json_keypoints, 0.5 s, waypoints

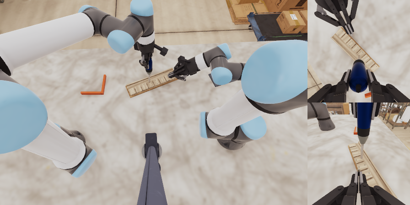R 388 -133 114, 0 80 -60, 100 0 0, 2. L 403 -4 214, -1 -4 -100, -92 40 -1, 36. Camera -100 -3 841, 41 -2 -91, -6 -100 0
{"right": {"points": [387.3, -229.6, 186.0, 376.7, -133.2, 114.4, 398.4, -133.3, 114.4]}, "left": {"points": [404.1, 0.7, 333.5, 377.2, 6.7, 213.4, 428.8, -15.6, 213.9]}}

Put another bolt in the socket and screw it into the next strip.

{"right": {"points": [387.3, -229.6, 186.0, 377.6, -133.2, 114.4, 397.6, -133.3, 114.3]}, "left": {"points": [399.8, 11.4, 333.4, 378.8, 11.5, 213.0, 421.4, -6.8, 214.5]}}
